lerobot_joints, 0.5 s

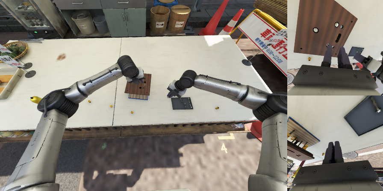R joints 79 47 -97 102 91 -64 87, 513 -193 103, -1 30 -95, -58 -78 -24, 4. L joints 72 21 -74 90 69 -78 71, 584 8 177, 21 -30 -93, 8 -94 32, 20. Torso joints 302. Base. Head -2 63. Camera 223 -3 671, 45 -2 -89, -4 -100 0
{"right_j1.pos": 79.2, "right_j2.pos": 47.4, "right_j3.pos": -96.6, "right_j4.pos": 101.5, "right_j5.pos": 91.0, "right_j6.pos": -63.5, "right_j7.pos": 87.5, "right_grip.pos": 4, "left_j1.pos": 71.7, "left_j2.pos": 21.0, "left_j3.pos": -73.5, "left_j4.pos": 89.9, "left_j5.pos": 69.4, "left_j6.pos": -77.8, "left_j7.pos": 71.5, "left_grip.pos": 21, "t1.pos": 301.9, "forward.pos": 0.0, "left.pos": 0.0, "turn_left.pos": 0.0, "pan.pos": -2.4, "tilt.pos": 63.0}

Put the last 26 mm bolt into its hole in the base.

{"right_j1.pos": 79.2, "right_j2.pos": 44.0, "right_j3.pos": -90.4, "right_j4.pos": 95.2, "right_j5.pos": 105.8, "right_j6.pos": -57.3, "right_j7.pos": 106.5, "right_grip.pos": 4, "left_j1.pos": 61.9, "left_j2.pos": 22.2, "left_j3.pos": -68.7, "left_j4.pos": 106.6, "left_j5.pos": 51.3, "left_j6.pos": -60.2, "left_j7.pos": 91.7, "left_grip.pos": 16, "t1.pos": 298.9, "forward.pos": 0.0, "left.pos": -0.2, "turn_left.pos": 0.0, "pan.pos": -2.4, "tilt.pos": 63.0}
